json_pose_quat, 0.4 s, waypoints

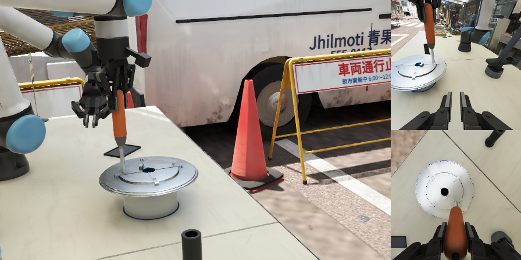R 377 -1 296, 0 -1 -100, -72 -69 0, 32. L 330 242 188, -24 -87 -42, -97 22 9, 14. Camera 213 -1107 557, 29 91 -30, 95 -32 -4
{"right": {"position": [0.377, -0.001, 0.296], "rotation": [0.003, 0.920, -0.393, 0.001], "gripper": 0.032}, "left": {"position": [0.330, 0.242, 0.188], "rotation": [0.443, 0.543, -0.645, 0.305], "gripper": 0.014}}

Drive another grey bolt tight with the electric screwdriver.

{"right": {"position": [0.377, 0.000, 0.292], "rotation": [0.003, 0.918, -0.397, 0.001], "gripper": 0.022}, "left": {"rotation": [0.443, 0.543, -0.644, 0.305]}}
